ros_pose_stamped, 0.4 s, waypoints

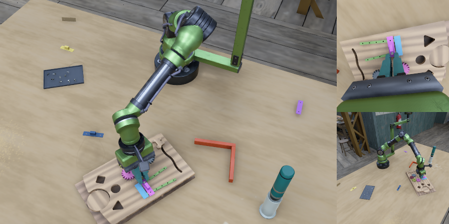R 496 108 51, 11 20 -97, 87 -50 0, 10. Camera 936 397 993, -57 -26 -78, -42 91 0
pose: {position: {x: 0.4963, y: 0.1080, z: 0.0510}, orientation: {x: -0.861, y: -0.496, z: -0.099, w: 0.058}}
gripper: {position: 0.0102}

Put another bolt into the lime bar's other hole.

pose: {position: {x: 0.4767, y: 0.0583, z: 0.0692}, orientation: {x: -0.862, y: -0.505, z: -0.049, w: 0.005}}
gripper: {position: 0.0121}
